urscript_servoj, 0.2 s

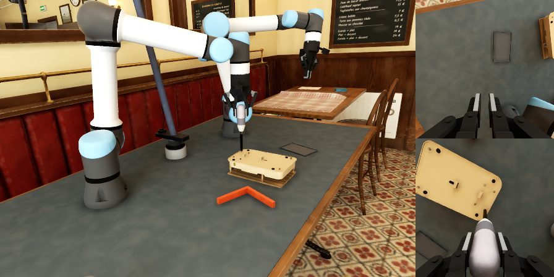R joints 46 7 99 107 90 109, 333 58 995, 0 -1 -100, -89 -45 0, 33. L joints -45 -14 103 78 80 -63, 428 538 1092, -1 -26 -97, -28 -93 25, 11. Camera 913 -887 1257, -59 74 -32, 79 61 -6
servoj([0.8050, 0.1302, 1.7242, 1.8614, 1.5669, 1.9073]) # right
rq_move(156) # right
servoj([-0.7868, -0.2394, 1.7919, 1.3620, 1.3894, -1.0936]) # left
rq_move(222) # left

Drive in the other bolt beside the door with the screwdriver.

servoj([0.8049, 0.1328, 1.7309, 1.8706, 1.5667, 1.9072]) # right
rq_move(185) # right
